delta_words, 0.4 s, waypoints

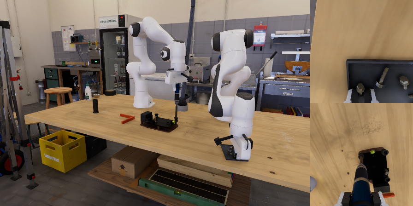R 140 217 1214, 0 100 0, -68 0 -73, 30. L 377 453 807, 0 100 0, 13 0 99, 8. Camera 1229, 0 25 97, 100 0 0

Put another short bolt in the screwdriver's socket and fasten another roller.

R right 0 tipaway 0 close 30 L up 1 close 8
